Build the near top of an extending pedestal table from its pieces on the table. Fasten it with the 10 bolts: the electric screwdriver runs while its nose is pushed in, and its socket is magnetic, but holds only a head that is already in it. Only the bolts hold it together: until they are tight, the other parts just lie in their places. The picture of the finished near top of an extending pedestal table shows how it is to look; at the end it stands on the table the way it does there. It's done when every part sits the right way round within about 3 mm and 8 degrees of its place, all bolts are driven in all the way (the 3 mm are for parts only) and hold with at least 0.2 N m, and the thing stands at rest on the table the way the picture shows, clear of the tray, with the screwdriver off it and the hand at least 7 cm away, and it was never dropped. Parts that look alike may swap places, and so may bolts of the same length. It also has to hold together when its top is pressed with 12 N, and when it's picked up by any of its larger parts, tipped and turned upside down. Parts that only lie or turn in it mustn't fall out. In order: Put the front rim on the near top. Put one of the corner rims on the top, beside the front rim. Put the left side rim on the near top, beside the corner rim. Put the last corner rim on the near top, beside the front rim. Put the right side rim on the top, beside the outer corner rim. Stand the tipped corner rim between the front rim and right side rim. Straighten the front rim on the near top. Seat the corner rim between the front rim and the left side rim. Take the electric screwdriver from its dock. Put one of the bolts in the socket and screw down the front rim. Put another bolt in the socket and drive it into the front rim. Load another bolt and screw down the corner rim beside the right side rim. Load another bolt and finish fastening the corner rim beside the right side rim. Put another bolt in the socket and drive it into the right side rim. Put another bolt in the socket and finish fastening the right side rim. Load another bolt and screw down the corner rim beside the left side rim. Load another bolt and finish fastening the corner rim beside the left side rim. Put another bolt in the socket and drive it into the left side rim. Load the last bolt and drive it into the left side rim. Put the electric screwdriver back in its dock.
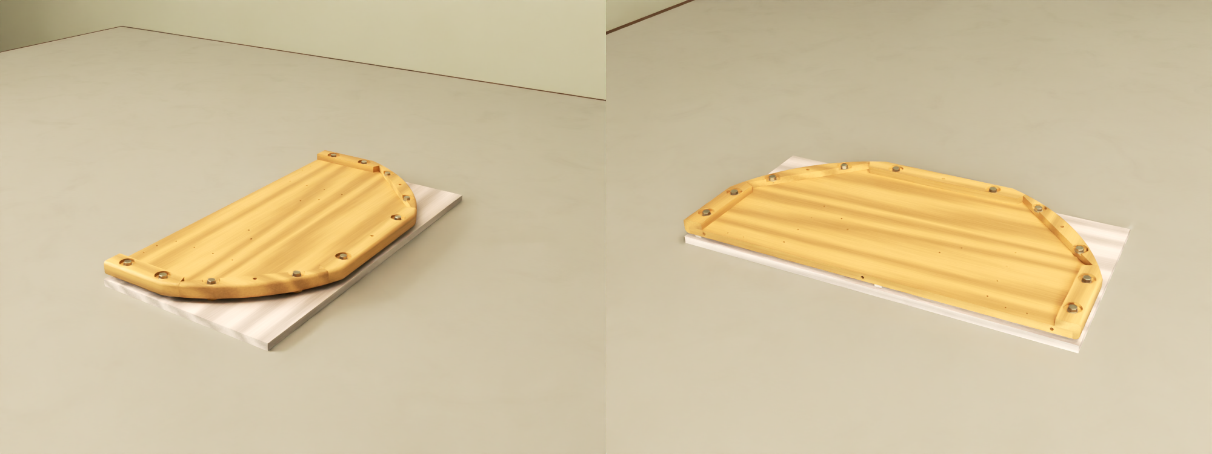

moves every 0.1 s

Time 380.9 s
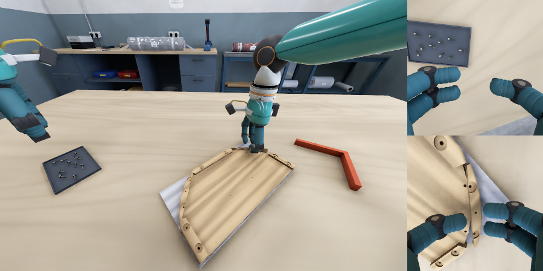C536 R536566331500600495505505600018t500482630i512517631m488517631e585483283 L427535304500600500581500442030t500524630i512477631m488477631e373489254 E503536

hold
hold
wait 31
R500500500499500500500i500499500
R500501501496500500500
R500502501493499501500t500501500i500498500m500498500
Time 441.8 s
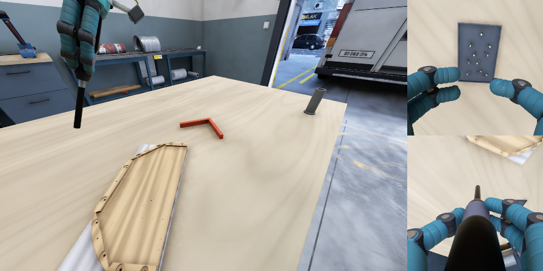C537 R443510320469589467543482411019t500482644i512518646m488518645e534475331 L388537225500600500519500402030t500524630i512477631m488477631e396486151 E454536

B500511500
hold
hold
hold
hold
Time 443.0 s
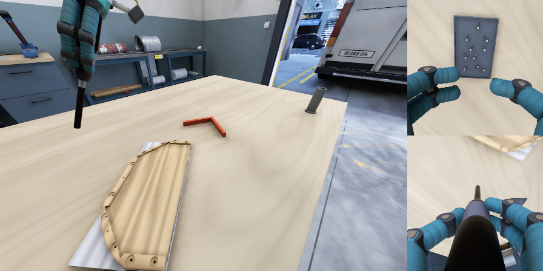C536 R444514323469589467543482411019t500482644i512518646m488518645e534478335 L389540228500600499519499402030t500524630i512477631m488477631e397489154 E454536

E507500
E527500
E558500
E591500
E618500
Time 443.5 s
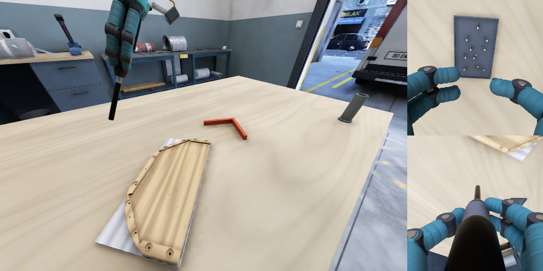C536 R458511329465589472529482406019t500482644i512518646m488518645e549475327 L389537243500600499504499400030t500524630i512477631m488477631e386487169 E466536

E633500
E635500
E623500
E598500
E564500
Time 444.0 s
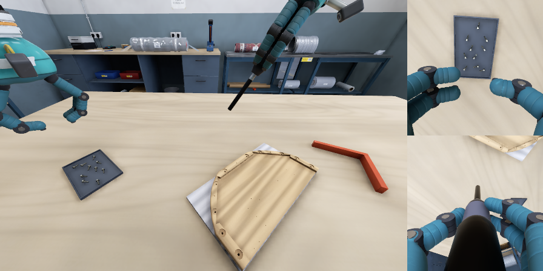C537 R532511333455589500463482409019t500482644i512518646m488518645e601476274 L425538310500600500440499420030t500524630i512477631m488477631e375487255 E505536

hold
hold
hold
hold
hold
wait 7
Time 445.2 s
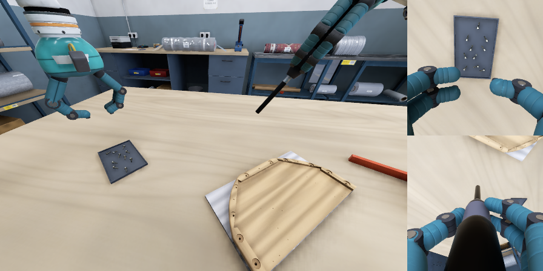C536 R545511322456589508447482417019t500482644i512518646m488518645e602475251 L435538318499600500427499432030t500524630i512477631m488477631e377487273 E512536

R500502500 L503501497t500502500i500498500m500498500
R500507500 L507503493t500500499i500501500m500501500
R500513499 L513506486t500506500i500494500m500494500
R500519499 L518508480t500503500i500498500m500498500
R500518499 L517507481501501500500t500507501i500493500m500493500
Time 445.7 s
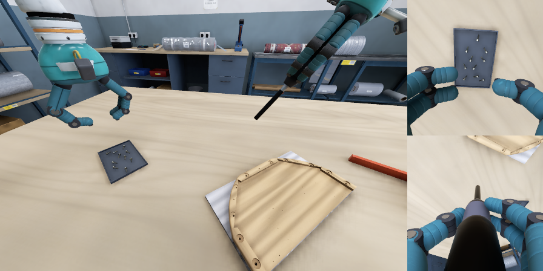C536 R545517322456589508447481417019t500482644i512518646m488518645e603479250 L441540312499600500427500432037t500528629i512474631m488474631e378489273 E512536

R500512500 L511505488t500504500
R500505500 L506503494500500499500
L502501497
hold
R500499500
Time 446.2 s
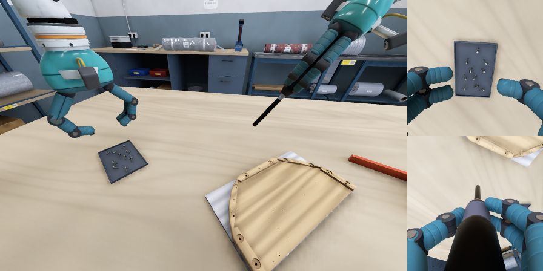C536 R545520322456589508447482417019t500482644i512518646m488518645e603480250 L444541309500600501426501432045t500532629i512469631m488469631e379491273 E512536

hold
hold
Ri500478490
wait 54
Li500501500m500501500
L501502500500504500500
L501504501500510500500t500497500
L502507502500521500500
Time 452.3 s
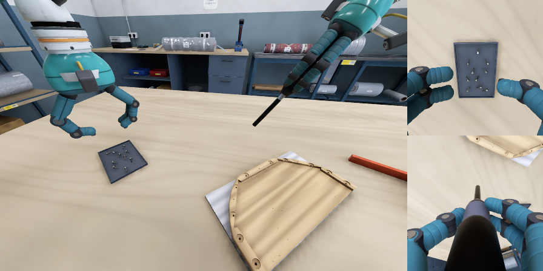C536 R545520322456589508447482417019t500482644i512518645m488518645e603480250 L444542309500600501422500438045t500531629i512470631m488470631e379491273 E512536

L502512503501533500500t500494499i500503499m500503499
L501516503501541500500t500490497i500508497m500508497
L499517504501545500500t500485494i500513495m500513495
Ri500477490 L500517504501547500500t500486495i500512496m500512496
L501516503501547501500t500487495i500512496m500512496
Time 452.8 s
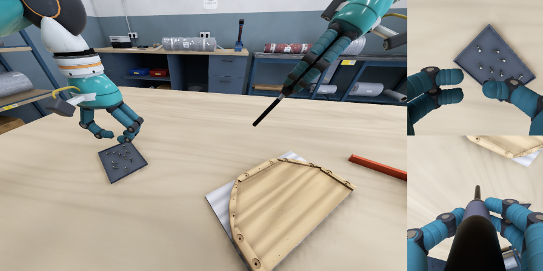C536 R545520322456589508447482417019t500482644i512518645m488518645e603480250 L445551311501600502402500519015t500514624i512482626m488482627e379492273 E512536

L501516504502547501500t500494499i500506499m500506499
L501516505501548500500t500494499i500507499m500507499
L500517504501548501500t500497501i500504501m500504501
L500517504502548501500t500508506i500495505m500495505
L500517504501547501500t500507506i500495505m500496505
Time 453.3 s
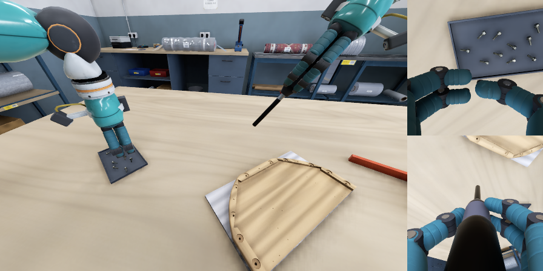C536 R545520322456589508447482417019t500482644i512518645m488518645e603480250 L445560313501600503447498585004t500509625i512488627m488488627e381492274 E512536

L500516505501547501500i500496504
L501515505501542501500t500500501i500500501m500500501
L501513504501535501500t500496499i500503499m500503499
L501510502501527501500t500494497i500505498m500504498
L501506501501517500500t500493496i500506497m500505497
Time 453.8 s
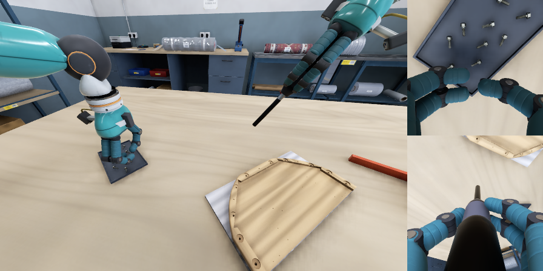C536 R545520322456589508447482417019t500482644i512518645m488518645e603480250 L445568316501600504517496599008t500512628i512486630m488487630e383493275 E512536

L500503500501509500500t500495497i500504498m500504498
Lt500505503i500499502m500499502
hold
hold
hold
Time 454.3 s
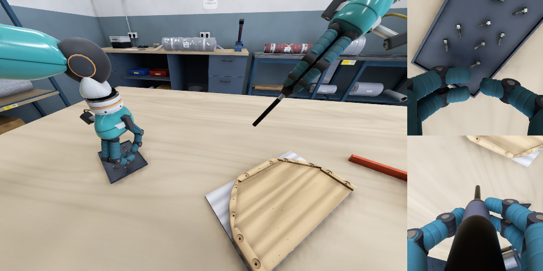C536 R545520322456589508447482417019t500482644i512518645m488518645e603480250 L445568316501600505525495597010t500514629i512488631m488487631e382493275 E512536

hold
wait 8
L500504499
L499508499500499500500
Rm500480492 L498511499500498500500
L498512499
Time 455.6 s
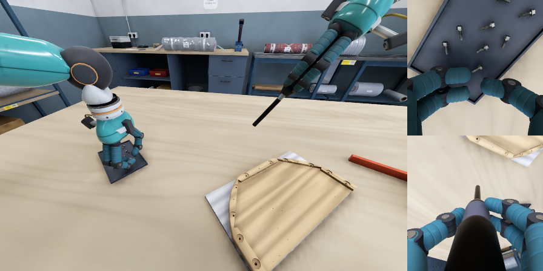C536 R545521322456589508447482417019t500482644i512518645m488518645e603480250 L445572315501600505523495597010t500514629i512487631m488487631e383494275 E512536

L499511499
L500508499
L501504500
L500502500
hold
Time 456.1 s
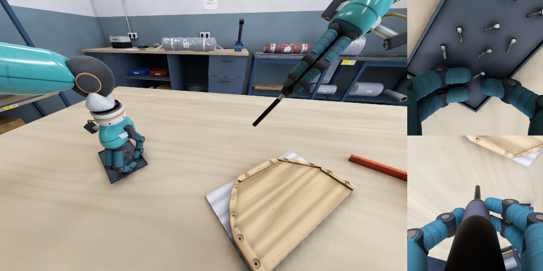C536 R545520322456589508447482417019t500482644i512518645m488518645e602480250 L445575315501600504523495597010t500514629i512488630m488487630e383496275 E512536

Li500499500
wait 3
Li500499501
hold
L500501500m500499501
L499500500
hold
L499501501
hold
Rt500527487
Lt500496500i500503501m500503501
Lt500495500i500505500m500505500
